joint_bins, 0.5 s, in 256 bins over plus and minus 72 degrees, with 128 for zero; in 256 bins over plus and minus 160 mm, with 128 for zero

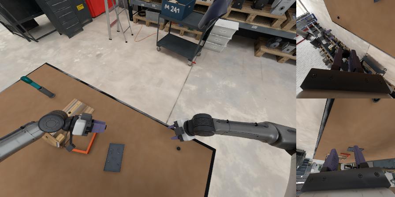R joints 70 58 -94 137 73 -55 -28, 336 -134 162, 1 50 -87, -96 -25 -15, 44. L joints 31 77 -45 132 117 -49 -6, 345 218 238, 0 -83 -56, 62 43 -65, 21. Torso joints 339. Base. Head 0 60. Camera 227 0 712, 50 0 -87, 0 -100 0

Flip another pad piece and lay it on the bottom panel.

122 116 112 132 101 90 171 118 121 147 125 118 120 119 118 41 127 128 128 128 128 128
